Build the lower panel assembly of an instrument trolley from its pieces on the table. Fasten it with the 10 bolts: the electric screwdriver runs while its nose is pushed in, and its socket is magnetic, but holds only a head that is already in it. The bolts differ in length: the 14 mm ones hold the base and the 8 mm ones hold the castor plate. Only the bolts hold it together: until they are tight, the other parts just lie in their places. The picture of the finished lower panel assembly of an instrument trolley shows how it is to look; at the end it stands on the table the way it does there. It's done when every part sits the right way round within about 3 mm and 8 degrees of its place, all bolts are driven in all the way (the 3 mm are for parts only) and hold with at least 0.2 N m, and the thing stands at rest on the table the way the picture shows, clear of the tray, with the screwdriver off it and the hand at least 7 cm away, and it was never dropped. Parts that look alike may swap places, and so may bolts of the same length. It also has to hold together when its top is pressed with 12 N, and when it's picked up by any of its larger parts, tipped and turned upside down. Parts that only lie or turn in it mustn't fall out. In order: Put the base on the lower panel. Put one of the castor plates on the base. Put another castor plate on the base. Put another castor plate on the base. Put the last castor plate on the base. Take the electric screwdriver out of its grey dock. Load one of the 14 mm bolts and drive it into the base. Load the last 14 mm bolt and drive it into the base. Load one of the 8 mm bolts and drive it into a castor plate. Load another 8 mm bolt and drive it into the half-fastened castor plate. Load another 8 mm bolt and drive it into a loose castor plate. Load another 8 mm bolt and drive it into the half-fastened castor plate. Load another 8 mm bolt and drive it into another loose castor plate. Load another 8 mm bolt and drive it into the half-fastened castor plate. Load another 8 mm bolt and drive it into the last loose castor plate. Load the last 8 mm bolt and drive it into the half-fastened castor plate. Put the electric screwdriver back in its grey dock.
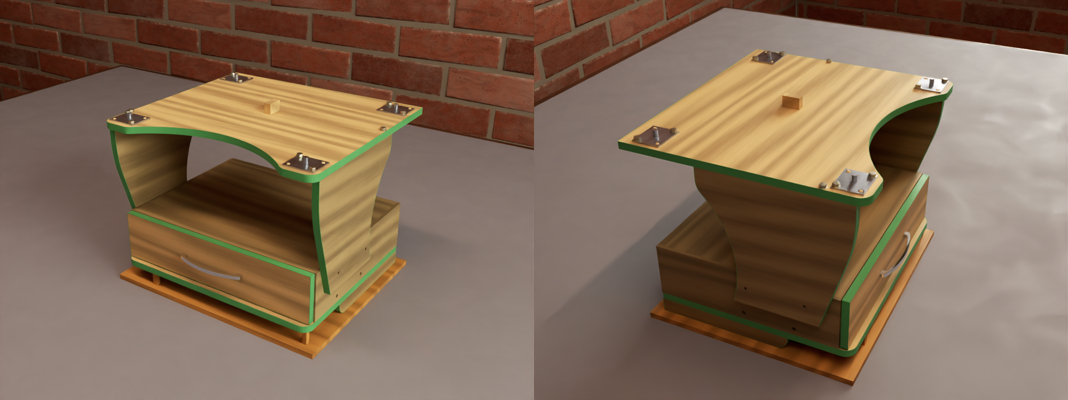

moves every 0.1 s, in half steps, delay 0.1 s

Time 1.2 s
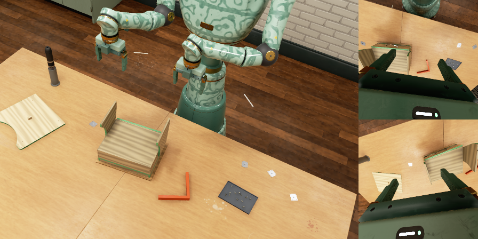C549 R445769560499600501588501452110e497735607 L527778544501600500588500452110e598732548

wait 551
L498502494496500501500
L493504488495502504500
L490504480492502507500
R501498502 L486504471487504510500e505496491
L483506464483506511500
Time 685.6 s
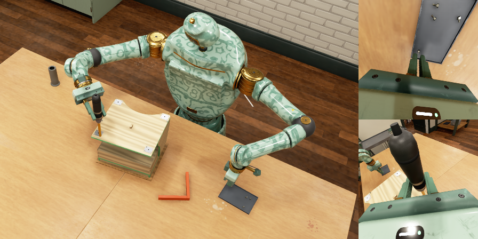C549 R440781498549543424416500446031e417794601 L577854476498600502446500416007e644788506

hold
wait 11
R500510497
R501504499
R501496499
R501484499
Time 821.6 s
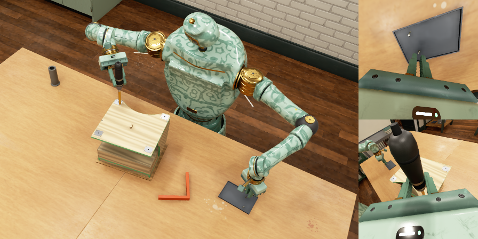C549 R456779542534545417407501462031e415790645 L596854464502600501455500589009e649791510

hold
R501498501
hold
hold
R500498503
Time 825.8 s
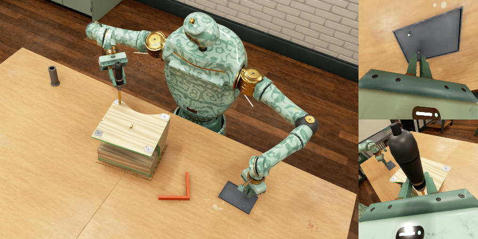C549 R456779542534544417407501462031e415790646 L596854464502600501455500589009e649791510

hold
hold
R499506501
R500508500
hold
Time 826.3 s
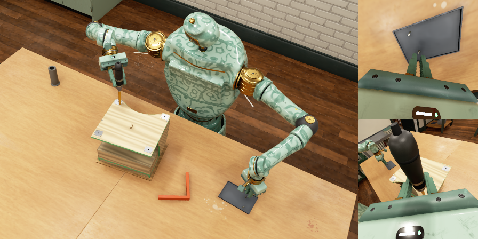C549 R456780542534544417407500462031e415790646 L596854464502600501455500589009e649791510

hold
hold
R500508500
hold
hold
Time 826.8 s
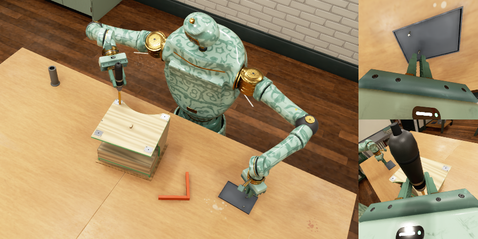C549 R456780542534544417407500462031e415790646 L596854464502600501455500589009e649791510

hold
hold
R500508500
hold
hold
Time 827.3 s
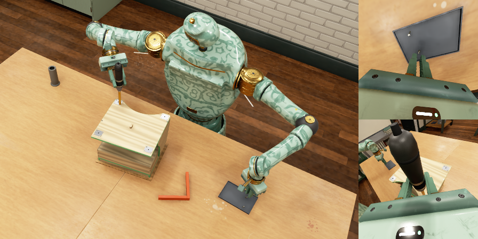C549 R456780542534544417407500462031e415790647 L596854464502600501455500589009e649791510

hold
R500508500
hold
hold
R500508500
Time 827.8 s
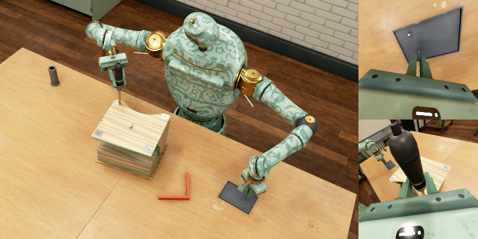C549 R456780542534544417407500462031e416790647 L596854464502600501455500589009e649791510

hold
hold
R500508500
hold
hold
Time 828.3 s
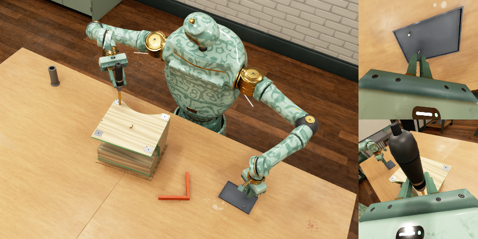C549 R456781542534544417407500462031e416790647 L596854464502600501455500589009e649791510

R500508500
hold
hold
R500508500
hold
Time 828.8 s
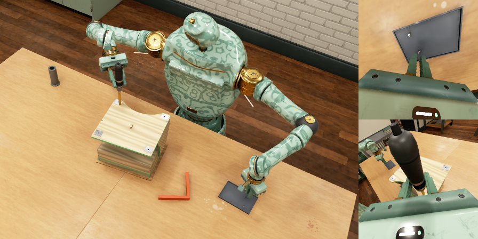C549 R456781542534544417407500462031e416790647 L596854464502600501455500589009e649791510

hold
R499508501
hold
hold
R500510500
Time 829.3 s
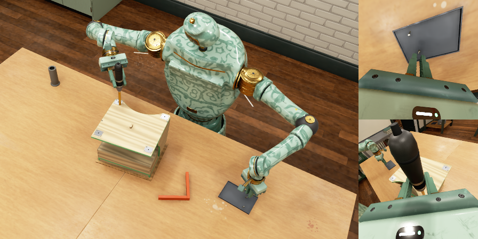C549 R456781542534544417407500462031e416790648 L596854464502600501455500589009e649791510

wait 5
Re496536475
hold
hold
hold
hold
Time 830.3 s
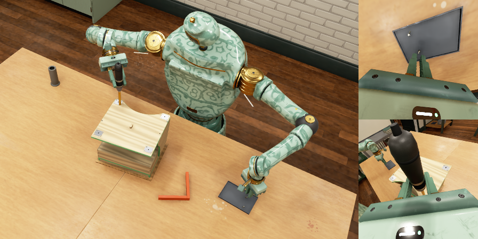C549 R456781542534544417407500462031e415794645 L596854465502600501455500589009e649791510

hold
hold
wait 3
R500506500
R501500499
R501488499
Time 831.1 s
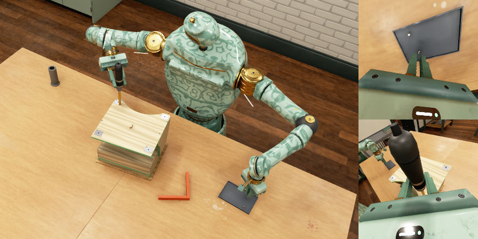C549 R456781542534544417407500462031e415794645 L596854464502600501455500589009e649791510

R501478499
R512470492501496499500
R528466484500492500500
R548470465500486500500
R563472451500482500500
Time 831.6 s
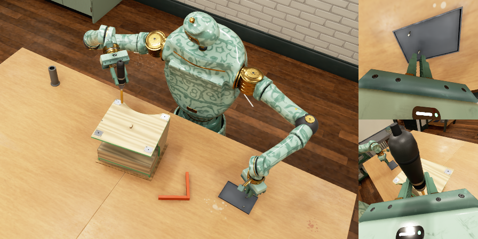C549 R459775539537546419409501459031e413795634 L596854464502600501455500589009e649791510

R574472445500480500500
R578472446499478501500
R578470446499478501500
R577470445500478500500
R577472445499476499500
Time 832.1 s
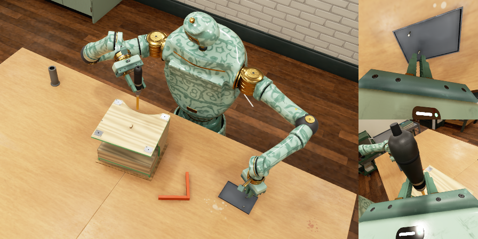C549 R479768524552547428419501442031e416792605 L596854464503600501455500589009e649791510

R575474444499478499500
R571478448499480499500
R563482454497482497500
R541486470497488497500
R520490483
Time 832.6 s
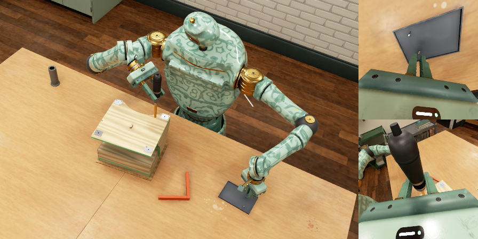C549 R497763510565546439431501427031e425787583 L596854464502600501455500589009e649791510

R505494494499498499500
hold
hold
hold
hold
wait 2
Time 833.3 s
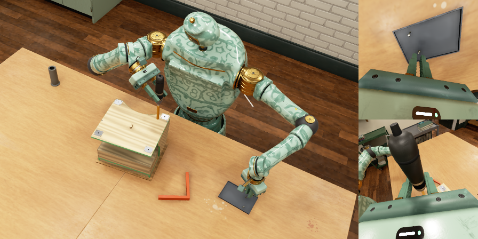C549 R498762509566546440432501426031e427786580 L596854464502600501455500589009e649791510

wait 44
L501502501500502500500
L501504501500504500500
L501508501
L501508501
L499510501
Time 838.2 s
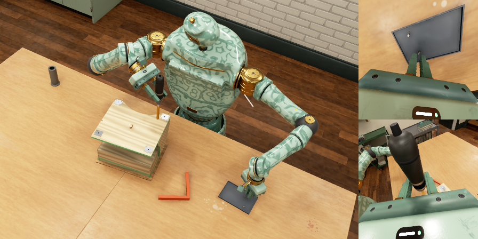C549 R498762509566546440432501426031e427786580 L596856464503600501456500590009e649791510

L499510501
L501510501
L503508503
L501506501
hold
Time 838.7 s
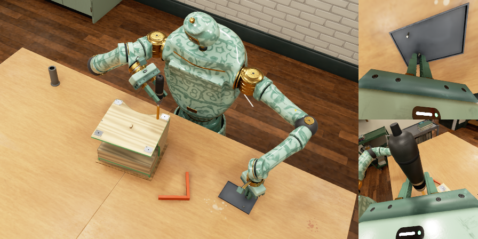C549 R498762509566546440432501426031e427786580 L596858465503600501456500590009e649792510

L500502500
hold
L501502501
hold
L501498501
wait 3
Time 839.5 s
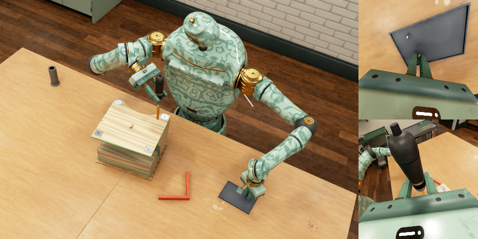C549 R498762509566546440432501426031e427786580 L596859464502600501456500590009e649792510

hold
hold
L500500503500500500497
hold
L501498501500500500497
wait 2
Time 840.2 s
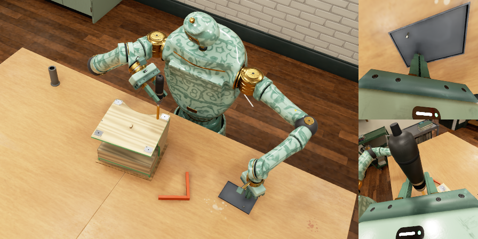C549 R498762509566546440432501426031e427786580 L596859465503600502456500590002e649792510

hold
hold
L500500500500500500507
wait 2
L500498503499500501507
hold
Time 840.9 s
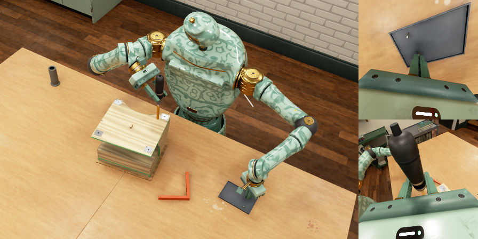C549 R498762509566546440432501426031e427786580 L596859464503600502456500590002e649792510

hold
L500500500
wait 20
L501496501500500500490
L501490501
L499480501
